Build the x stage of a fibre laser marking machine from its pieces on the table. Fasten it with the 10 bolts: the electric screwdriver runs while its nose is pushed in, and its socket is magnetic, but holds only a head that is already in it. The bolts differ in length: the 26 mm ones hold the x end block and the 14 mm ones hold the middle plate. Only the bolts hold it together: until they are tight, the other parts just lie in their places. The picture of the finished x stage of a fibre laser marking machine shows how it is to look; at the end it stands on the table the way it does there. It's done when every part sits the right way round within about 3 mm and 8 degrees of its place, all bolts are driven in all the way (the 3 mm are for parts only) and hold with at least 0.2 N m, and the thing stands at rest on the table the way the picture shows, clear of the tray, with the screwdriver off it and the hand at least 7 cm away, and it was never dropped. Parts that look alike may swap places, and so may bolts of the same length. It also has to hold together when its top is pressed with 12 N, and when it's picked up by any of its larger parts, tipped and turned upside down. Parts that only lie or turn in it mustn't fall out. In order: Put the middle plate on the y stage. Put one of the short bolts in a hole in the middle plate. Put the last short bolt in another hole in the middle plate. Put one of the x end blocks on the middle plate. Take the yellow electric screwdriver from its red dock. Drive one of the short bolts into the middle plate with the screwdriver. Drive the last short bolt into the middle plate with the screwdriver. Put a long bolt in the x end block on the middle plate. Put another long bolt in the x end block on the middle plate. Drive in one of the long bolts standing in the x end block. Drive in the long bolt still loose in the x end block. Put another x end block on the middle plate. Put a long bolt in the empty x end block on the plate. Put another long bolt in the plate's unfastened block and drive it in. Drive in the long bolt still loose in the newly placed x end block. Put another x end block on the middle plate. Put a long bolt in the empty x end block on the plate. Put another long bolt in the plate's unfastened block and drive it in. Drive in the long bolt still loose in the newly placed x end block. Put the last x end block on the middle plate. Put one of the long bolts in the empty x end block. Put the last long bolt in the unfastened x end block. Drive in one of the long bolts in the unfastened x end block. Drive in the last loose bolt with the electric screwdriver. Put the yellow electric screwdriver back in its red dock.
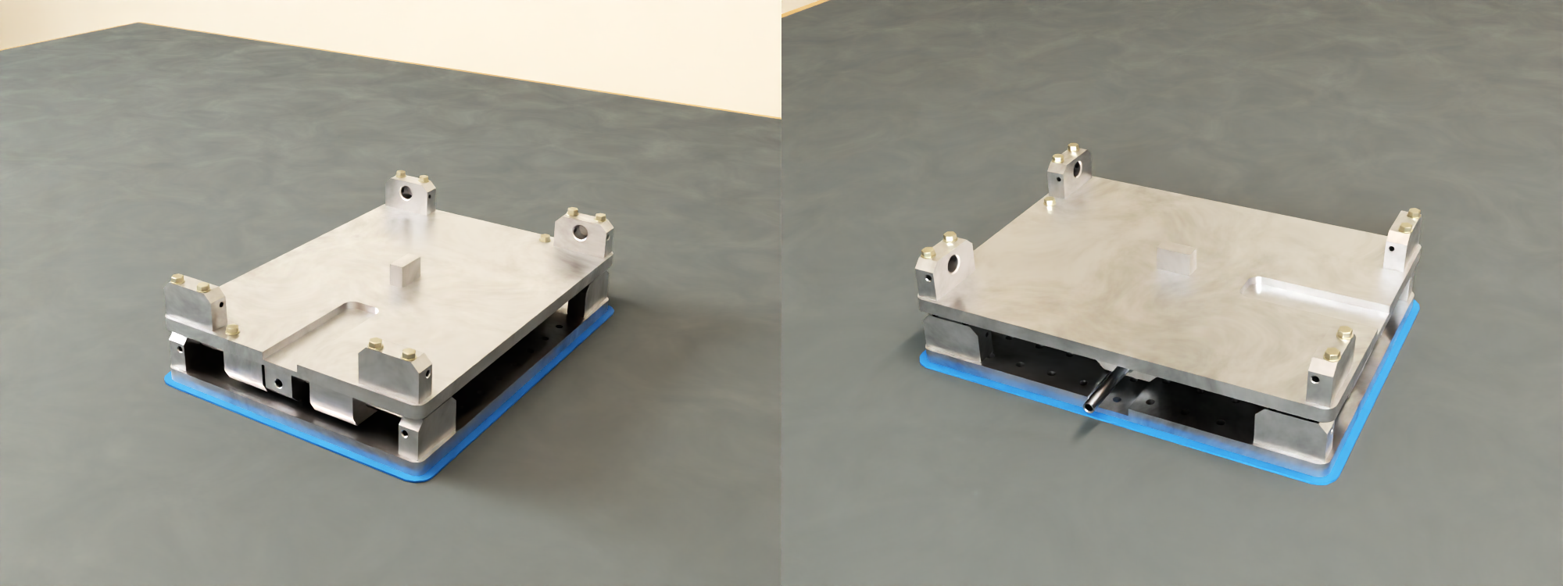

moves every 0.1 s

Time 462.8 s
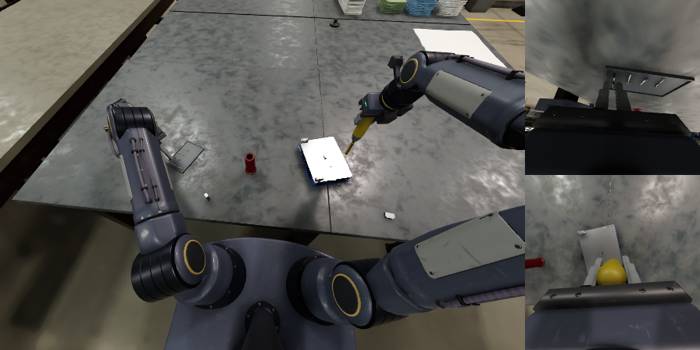C559 R579609362497592539600501504034e579533264 L405666366550578462551509585011e422587335

L501503499
hold
hold
hold
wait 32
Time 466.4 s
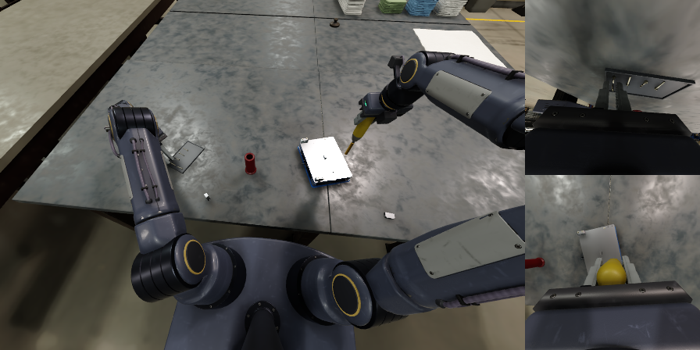C559 R579609362497592539600501504034e579533264 L405667366550578462551509586011e422587335

L500501499
L501504499
L501505500
L501504500
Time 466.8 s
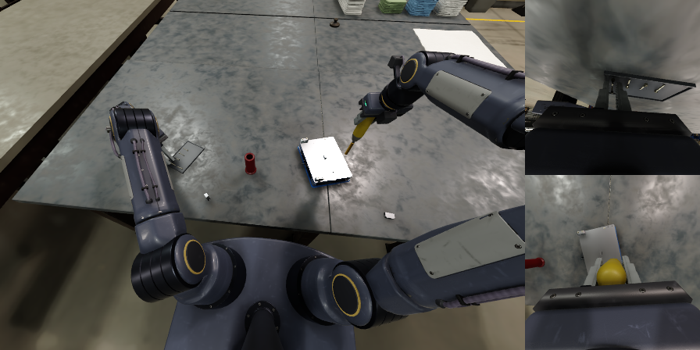C559 R579609362497592539600501504034e579533264 L405669366550578462551509586011e422588335

L500503499
L500502499
L500501499
L500501499
L500501499500500501489
